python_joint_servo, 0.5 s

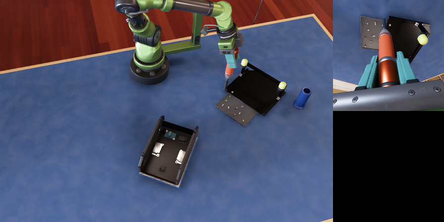R joints 40 32 112 125 -62 63 21, 210 280 200, 20 28 -94, -82 57 -1, 34. Camera 962 -178 1086, -55 15 -82, 26 97 0
arm.servo_j([0.694, 0.555, 1.953, 2.188, -1.078, 1.108, 0.367])
arm.gripper.move(0.034)

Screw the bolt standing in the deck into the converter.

arm.servo_j([0.471, 0.507, 1.728, 2.120, -1.060, 1.020, 0.411])
arm.gripper.move(0.000)
